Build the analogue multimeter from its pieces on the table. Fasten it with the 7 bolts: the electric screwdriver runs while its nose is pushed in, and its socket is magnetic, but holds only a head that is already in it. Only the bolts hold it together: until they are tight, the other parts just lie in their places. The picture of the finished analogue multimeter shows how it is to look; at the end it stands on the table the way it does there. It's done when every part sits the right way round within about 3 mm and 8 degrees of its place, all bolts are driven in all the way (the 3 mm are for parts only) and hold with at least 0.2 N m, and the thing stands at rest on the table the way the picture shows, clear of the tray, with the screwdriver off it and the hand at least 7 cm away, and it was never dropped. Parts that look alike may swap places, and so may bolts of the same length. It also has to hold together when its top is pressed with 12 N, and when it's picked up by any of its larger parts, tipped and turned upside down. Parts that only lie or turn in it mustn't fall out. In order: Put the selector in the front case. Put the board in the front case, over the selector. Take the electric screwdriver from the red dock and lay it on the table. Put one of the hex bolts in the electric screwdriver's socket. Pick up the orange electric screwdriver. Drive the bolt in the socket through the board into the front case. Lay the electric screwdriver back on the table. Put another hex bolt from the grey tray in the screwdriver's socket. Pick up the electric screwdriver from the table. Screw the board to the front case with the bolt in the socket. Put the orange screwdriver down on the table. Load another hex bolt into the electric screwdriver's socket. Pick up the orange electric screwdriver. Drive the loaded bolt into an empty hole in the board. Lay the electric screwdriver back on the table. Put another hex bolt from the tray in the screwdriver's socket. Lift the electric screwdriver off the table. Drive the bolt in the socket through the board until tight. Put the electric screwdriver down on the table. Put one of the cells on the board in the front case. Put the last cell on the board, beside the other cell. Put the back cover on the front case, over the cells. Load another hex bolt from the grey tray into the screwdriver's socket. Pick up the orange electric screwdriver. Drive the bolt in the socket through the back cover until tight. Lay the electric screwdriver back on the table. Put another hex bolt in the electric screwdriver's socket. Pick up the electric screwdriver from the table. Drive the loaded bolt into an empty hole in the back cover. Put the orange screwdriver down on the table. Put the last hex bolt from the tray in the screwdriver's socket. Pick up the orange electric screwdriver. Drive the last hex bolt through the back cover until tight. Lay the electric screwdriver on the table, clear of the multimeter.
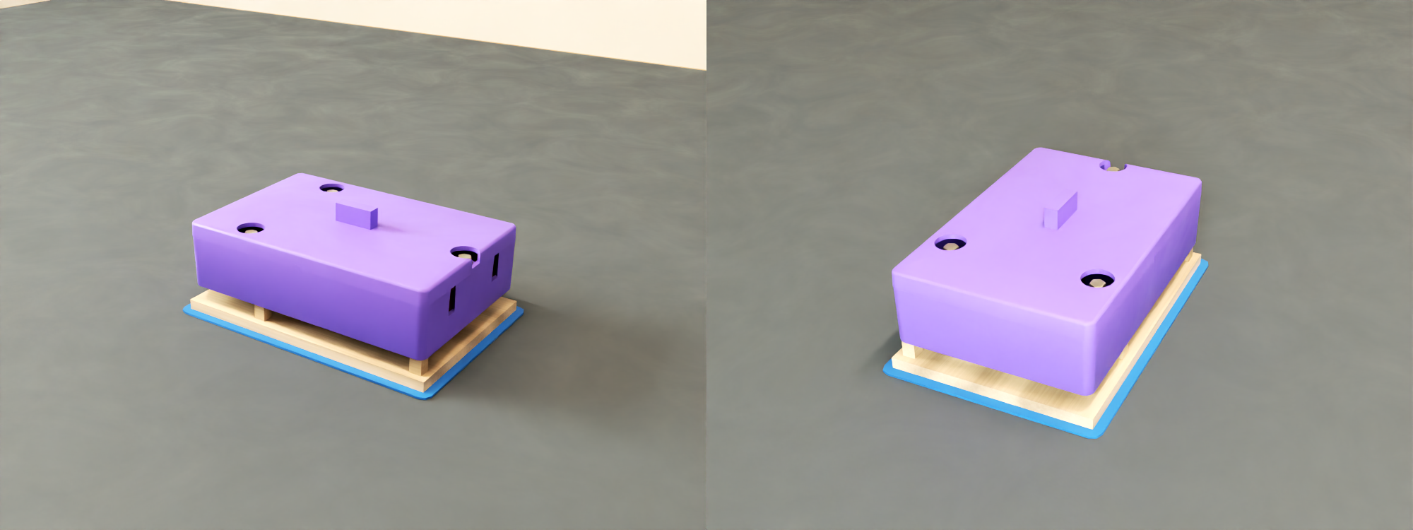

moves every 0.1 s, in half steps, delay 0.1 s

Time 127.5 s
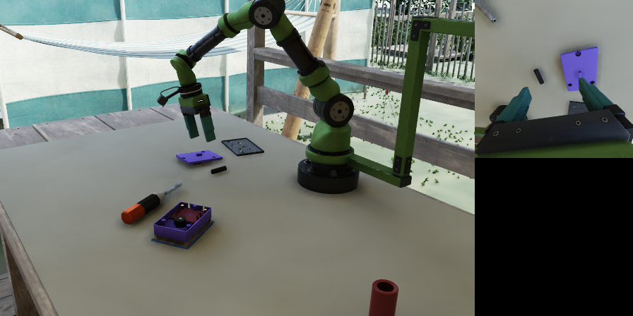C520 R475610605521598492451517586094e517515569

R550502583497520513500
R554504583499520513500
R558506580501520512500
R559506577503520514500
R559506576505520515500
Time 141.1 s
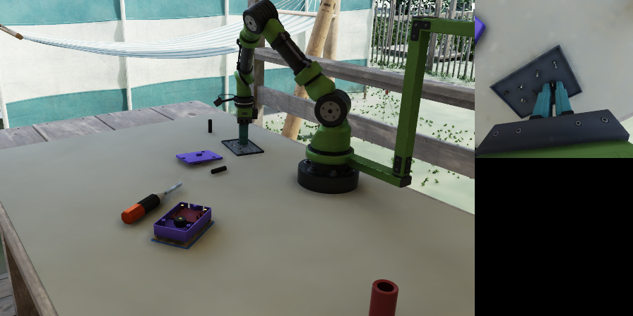C520 R504632652500600500495500600008e513522595

hold
hold
R500500500500500500497
hold
hold
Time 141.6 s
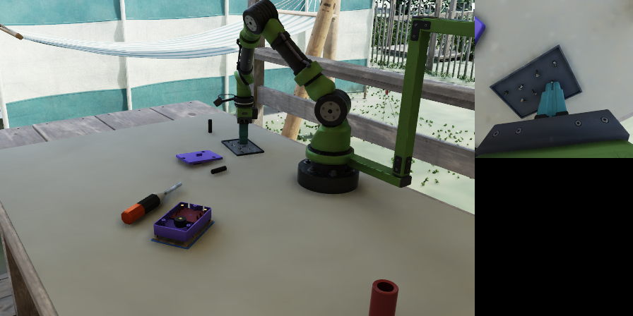C520 R504632652500600500495500600002e513522595

R500500500500500500497
hold
hold
R500500500500500500504
hold
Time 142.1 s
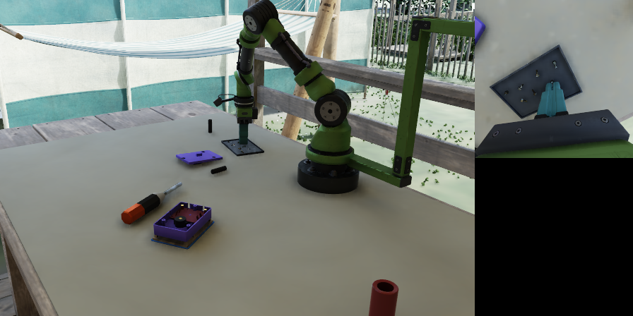C520 R504632652500600500495500600002e513522595

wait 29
R500488500
R496474499500498502500
R478468492504492507500
R457470482505484513500
R433472471508476517500
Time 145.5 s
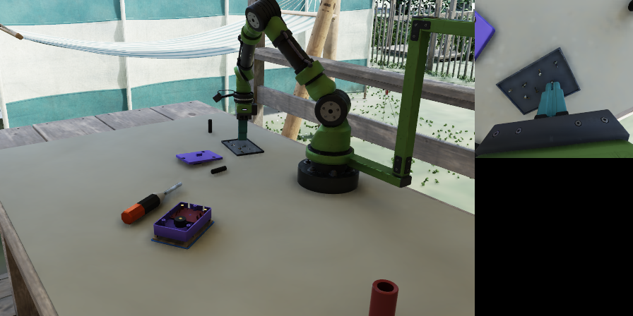C520 R502627652497600501493499600002e516519593

R416476460508472521500
R409480456511470522500
R409482454512472520500
R414484449512474518500
R420484441512476516500
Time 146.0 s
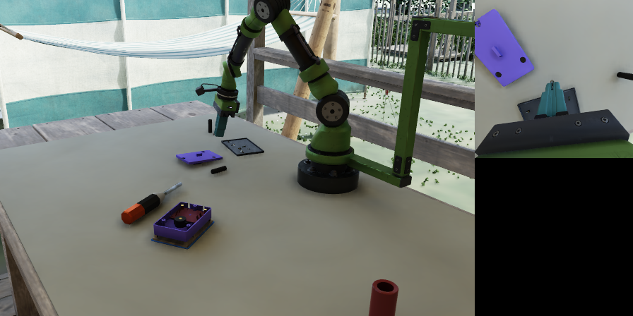C520 R480621642479598507470487594002e520514586

R423486436513478514500
R424490432513480512500
R429492427514482509500
R435494424514482507500
R446498417513484503500
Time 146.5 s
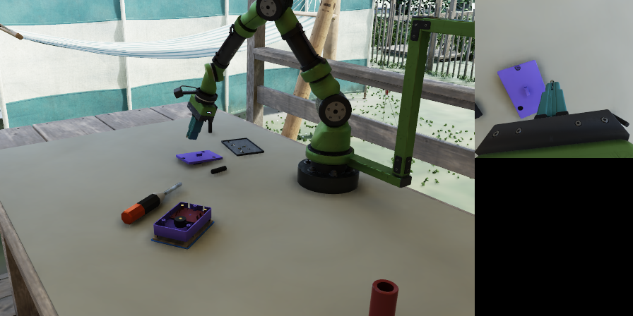C520 R460618624466593513454472584002e521512576

R457504413513484501500
R469506410514484497500
R481508408511486494500
R494512403509486492500
R510516402508486490500
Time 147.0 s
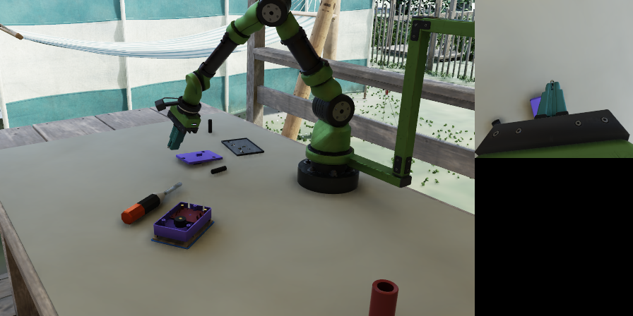C520 R449619598465592519441463572002e520515556

R525520403506484489500
R536522407502482489500
R543524415500480492500
R545524423499478494500
R536524437498482498500
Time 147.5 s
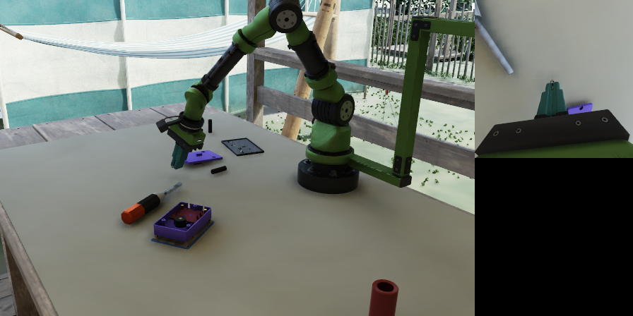C520 R456624575469594518428465561002e525515545

R525524454498486500500
R513516475
R504506491500496500500
R502502498
hold
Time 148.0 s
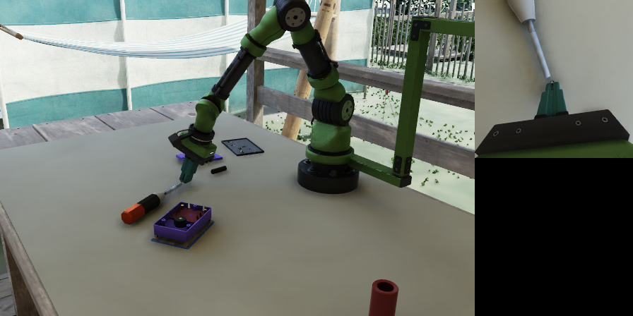C520 R462629565468594514422466553002e528515543

hold
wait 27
R499500494
R498498488
R496498489
R496500493
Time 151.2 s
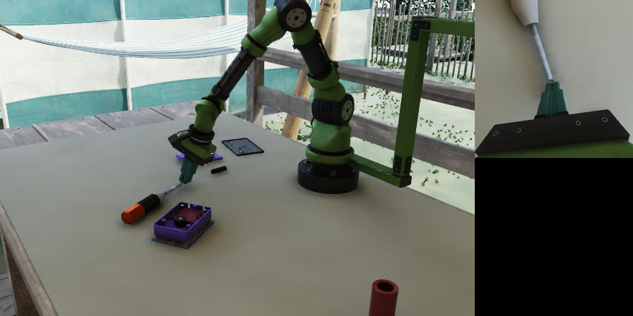C520 R462628563468594514422466552002e528515543

R497502495
R497500495
R497500495502498498500
R497502496504498497500
R500502498505500497500
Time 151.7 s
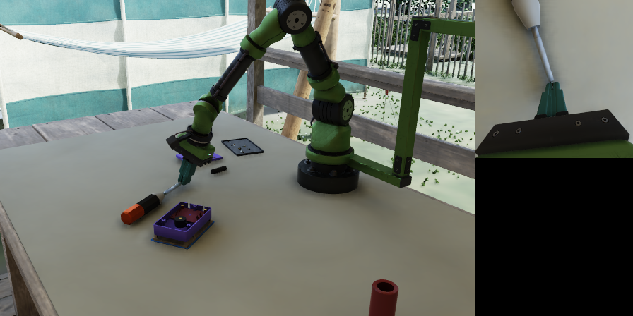C520 R461629562470594514421467551002e528516541

R500502498506500499500
R500502498506500499500
R502502498505500497500
R502504498505500497500
R500504498505500497500
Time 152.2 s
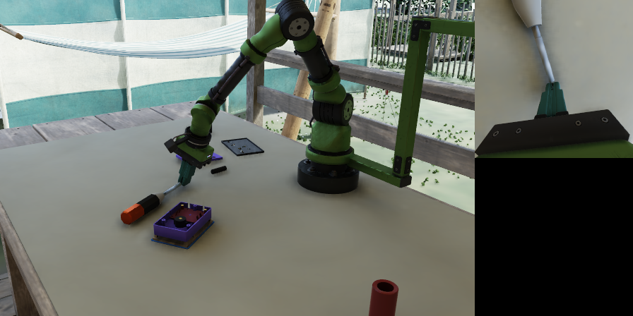C520 R461629562472594520420466550002e529518535

R499502496511500494500e501516475
R499498496516498490500
R497496496518498490500
R497494496518500490500
R499494496513500493500
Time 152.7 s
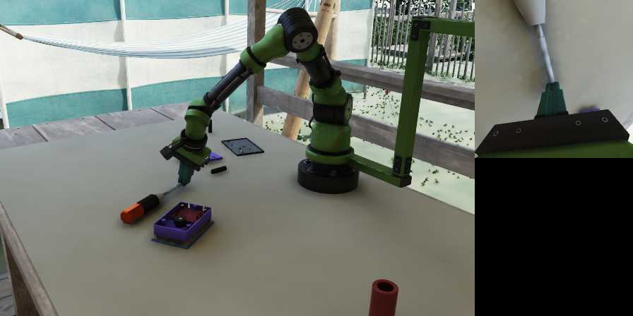C520 R461629562479592533418465545002e530524527

R499498496
hold
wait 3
R500502498497500496507
R500500498490500484500
R500500498486500472500
